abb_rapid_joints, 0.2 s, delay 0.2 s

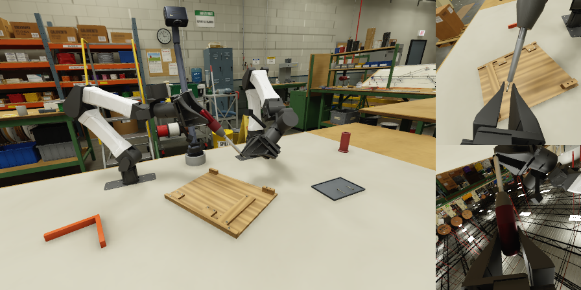R joints 62 -37 148 -26 109 12, 267 -13 1025, 73 67 9, -68 70 23, 35. L joints 11 -11 138 20 42 104, 323 93 902, 23 -80 -55, -92 1 -39, 15. Camera 891 -222 1161, -88 34 -33, 38 93 -5
T_ROB_R: MoveAbsJ [61.9,-37.3,148.0,-26.5,109.2,11.6], vmax, fine, tool0;
T_ROB_R: g_MoveTo 34.9;
T_ROB_L: MoveAbsJ [10.6,-11.1,137.8,19.7,41.8,104.2], vmax, fine, tool0;
T_ROB_L: g_MoveTo 15.2;

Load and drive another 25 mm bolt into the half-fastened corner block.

T_ROB_R: MoveAbsJ [61.9,-37.2,148.0,-26.4,109.2,11.7], vmax, fine, tool0;
T_ROB_R: g_MoveTo 24.9;
T_ROB_L: MoveAbsJ [10.6,-11.1,137.8,19.8,41.7,104.1], vmax, fine, tool0;
T_ROB_L: g_MoveTo 11.5;
